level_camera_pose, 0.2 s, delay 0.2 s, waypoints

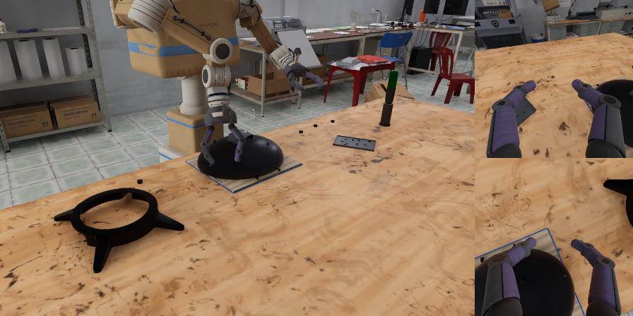R -39 444 923, 10 91 -41, -97 0 -23, 58, tips 0 -37 146, 0 37 147. L 260 326 1266, 36 31 -88, -93 0 -37, 60, tips 0 38 146, 0 -38 147. Base. Camera 542, 0 43 90, 100 0 0
R490611481510591459403500477058t500500500i500500500 L565581567536531412407500463060t500500500i500500500 B500500500

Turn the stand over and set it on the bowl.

R471599475510591459402500478058 L565581567536531412407501463059
